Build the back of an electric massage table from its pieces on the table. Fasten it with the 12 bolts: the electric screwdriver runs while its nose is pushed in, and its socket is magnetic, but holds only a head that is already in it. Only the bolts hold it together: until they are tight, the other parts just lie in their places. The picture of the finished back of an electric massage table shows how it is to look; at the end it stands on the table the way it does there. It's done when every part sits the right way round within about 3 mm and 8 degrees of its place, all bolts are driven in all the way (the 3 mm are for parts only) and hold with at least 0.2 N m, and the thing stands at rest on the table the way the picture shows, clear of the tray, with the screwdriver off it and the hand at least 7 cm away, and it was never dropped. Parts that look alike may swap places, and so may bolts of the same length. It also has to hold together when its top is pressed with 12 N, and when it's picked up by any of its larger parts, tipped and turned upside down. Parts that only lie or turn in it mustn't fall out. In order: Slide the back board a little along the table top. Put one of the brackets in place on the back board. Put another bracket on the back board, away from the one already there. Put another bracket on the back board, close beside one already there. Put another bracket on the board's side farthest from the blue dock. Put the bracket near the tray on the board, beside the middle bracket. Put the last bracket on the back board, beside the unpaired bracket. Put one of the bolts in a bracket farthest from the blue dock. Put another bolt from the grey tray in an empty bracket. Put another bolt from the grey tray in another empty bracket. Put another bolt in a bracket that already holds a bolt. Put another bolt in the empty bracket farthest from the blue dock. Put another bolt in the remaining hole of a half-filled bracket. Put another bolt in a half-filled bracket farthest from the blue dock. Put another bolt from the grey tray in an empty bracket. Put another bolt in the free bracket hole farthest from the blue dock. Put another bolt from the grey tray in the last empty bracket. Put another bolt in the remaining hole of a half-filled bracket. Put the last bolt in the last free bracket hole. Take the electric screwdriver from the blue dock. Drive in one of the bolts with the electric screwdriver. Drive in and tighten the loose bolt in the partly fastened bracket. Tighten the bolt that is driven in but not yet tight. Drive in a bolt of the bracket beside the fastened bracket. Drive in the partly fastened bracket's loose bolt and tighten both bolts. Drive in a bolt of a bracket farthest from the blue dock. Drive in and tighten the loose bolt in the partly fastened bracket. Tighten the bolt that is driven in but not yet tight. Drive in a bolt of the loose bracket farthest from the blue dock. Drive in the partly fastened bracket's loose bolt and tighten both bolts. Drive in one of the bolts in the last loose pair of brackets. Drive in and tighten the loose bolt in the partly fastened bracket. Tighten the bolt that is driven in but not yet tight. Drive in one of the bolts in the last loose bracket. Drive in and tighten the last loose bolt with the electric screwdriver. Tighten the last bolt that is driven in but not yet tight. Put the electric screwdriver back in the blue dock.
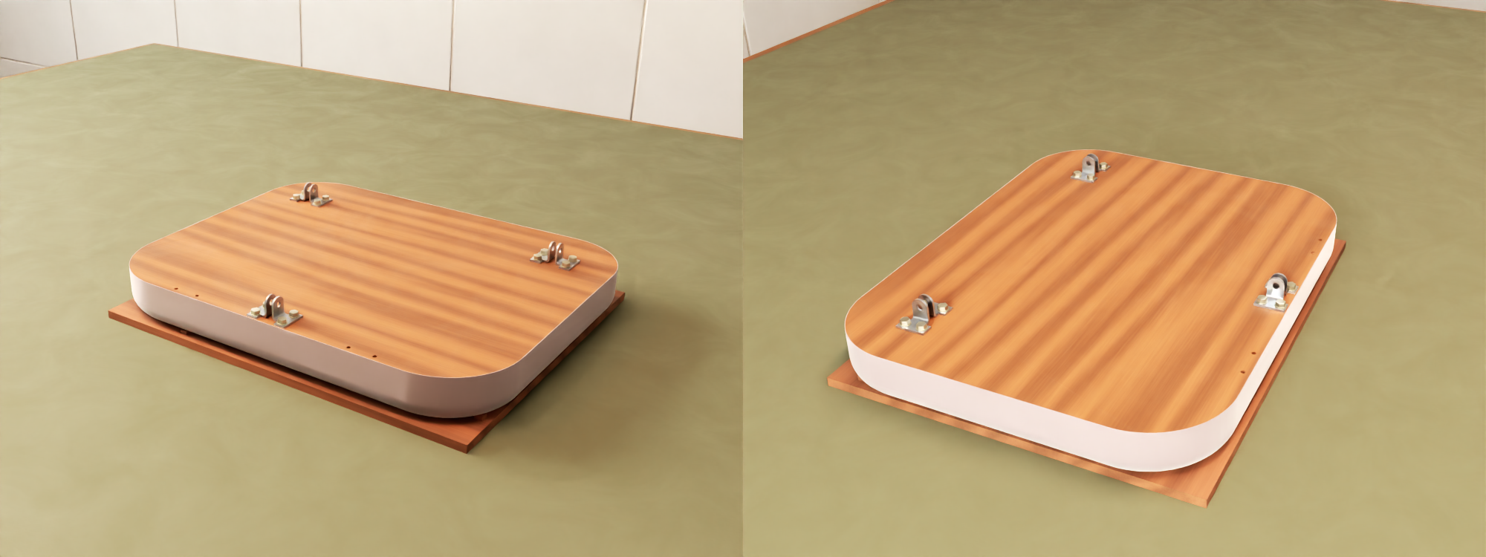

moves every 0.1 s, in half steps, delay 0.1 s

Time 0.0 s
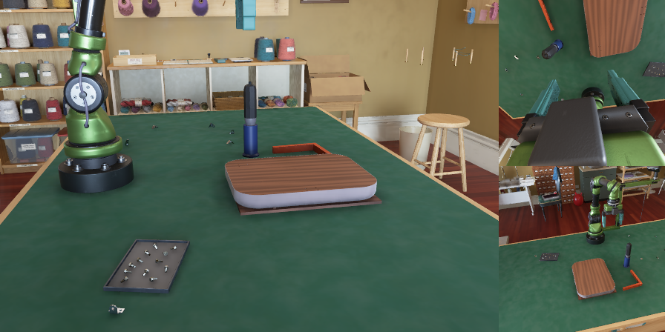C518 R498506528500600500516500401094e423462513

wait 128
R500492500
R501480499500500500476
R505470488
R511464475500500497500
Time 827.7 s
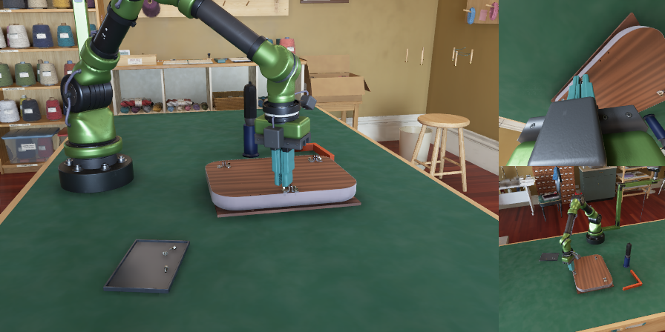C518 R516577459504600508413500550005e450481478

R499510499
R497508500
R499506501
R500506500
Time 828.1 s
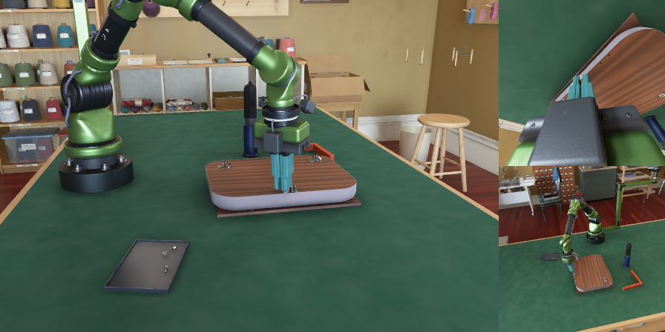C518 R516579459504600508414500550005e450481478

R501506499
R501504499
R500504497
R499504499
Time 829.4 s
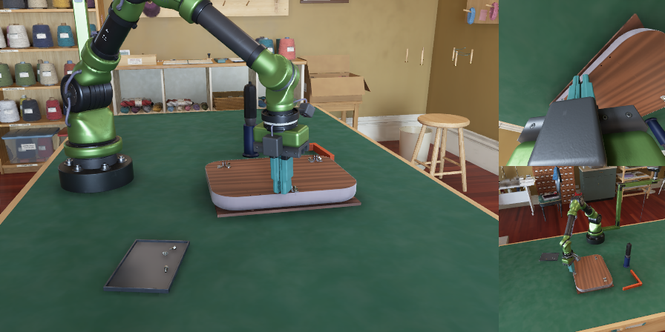C518 R515580459504600508413500550005e451482477

hold
hold
hold
R500502500
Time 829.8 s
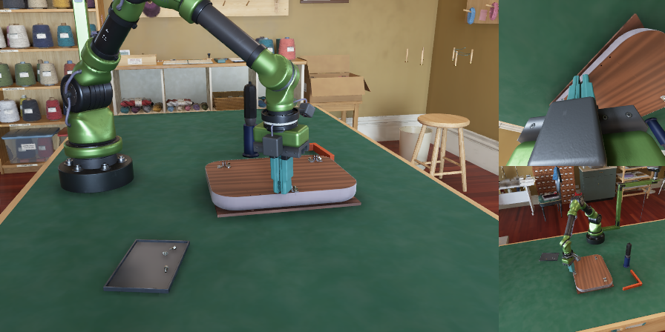C518 R515580459504600508413500550005e451482477

hold
R500502500
R500502500
R503504500
hold
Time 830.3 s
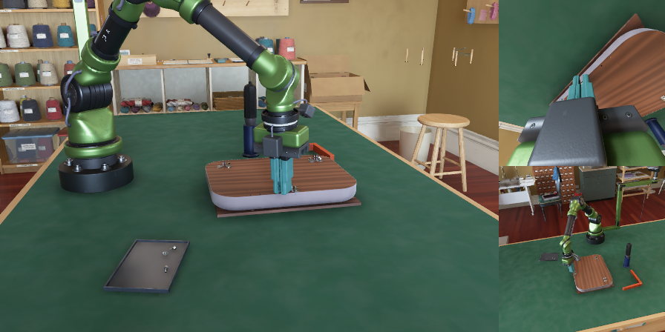C518 R515581459504600508413500550005e451482477

R501504501
hold
hold
hold
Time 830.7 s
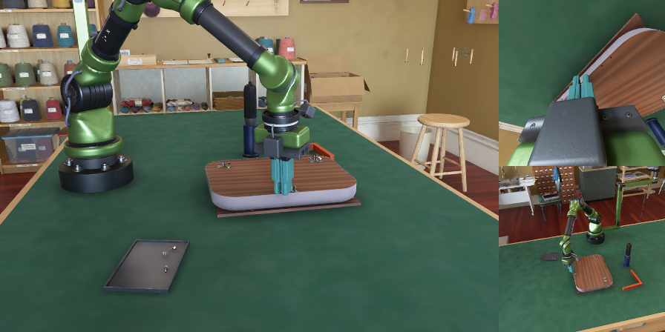C518 R516581459504600508414500550005e451482477

hold
hold
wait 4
R500504500
hold
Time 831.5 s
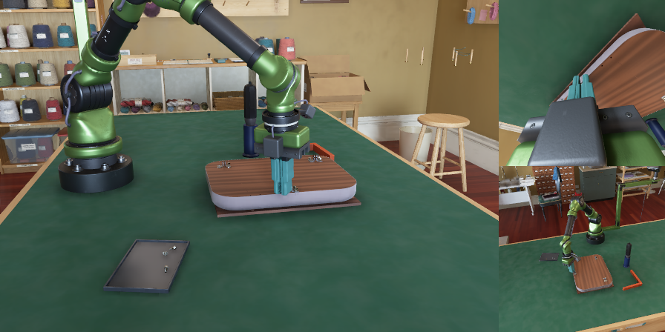C518 R516581459504600508413500550005e451482477

hold
hold
R500506503
hold
R499504501
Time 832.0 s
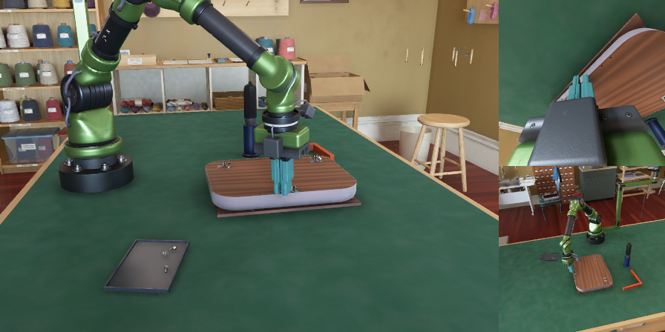C518 R516581459504600508414500550005e451482477

R497504500
R499504499
R500504497
R501504499
